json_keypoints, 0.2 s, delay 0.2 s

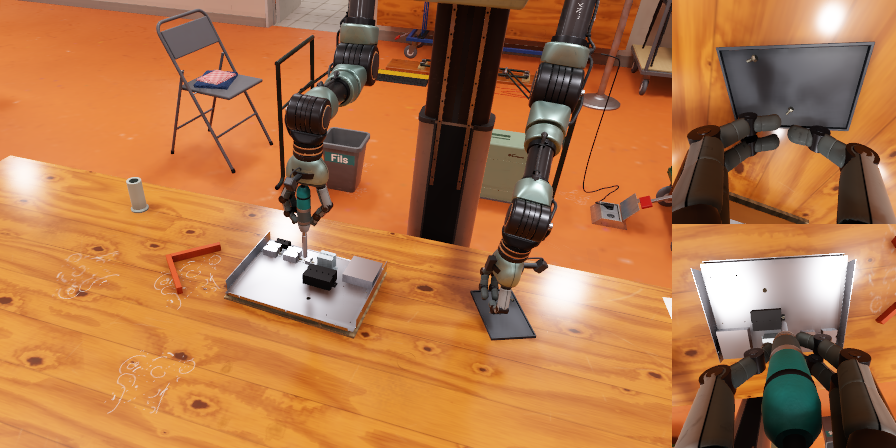R 489 -232 181, 3 -3 -100, -6 -100 3, 18, tips 0 -18 145, 12 20 146, -12 14 146. L 457 178 31, -6 -12 -99, 94 33 -10, 6, tips 0 12 130, 12 -11 131, -12 -12 131. Base. Camera 1380 127 827, -78 -26 -57, -32 95 2
{"right": {"points": [486.2, -228.1, 300.9, 490.4, -213.3, 180.4, 488.0, -251.3, 181.6], "thumb": [0.0, -17.8, 144.8], "index": [11.5, 20.3, 146.2], "middle": [-11.5, 14.5, 145.8]}, "left": {"points": [463.8, 192.4, 150.3, 469.0, 182.0, 30.1, 444.1, 173.2, 32.7], "thumb": [0.0, 12.3, 129.6], "index": [11.5, -11.0, 130.6], "middle": [-11.5, -11.6, 130.6]}, "base": [0.0, 0.0, 0.000]}

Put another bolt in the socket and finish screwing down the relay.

{"right": {"points": [486.2, -228.0, 301.6, 490.0, -220.6, 181.3, 488.6, -243.8, 182.1], "thumb": [0.0, 6.2, 133.7], "index": [11.5, -6.5, 134.2], "middle": [-11.5, 1.7, 140.9]}, "left": {"points": [464.0, 191.5, 147.2, 469.3, 181.1, 27.0, 443.9, 173.4, 29.5], "thumb": [0.0, 12.4, 129.7], "index": [11.5, -11.3, 130.8], "middle": [-11.5, -11.9, 130.9]}, "base": [0.1, 0.0, 0.000]}
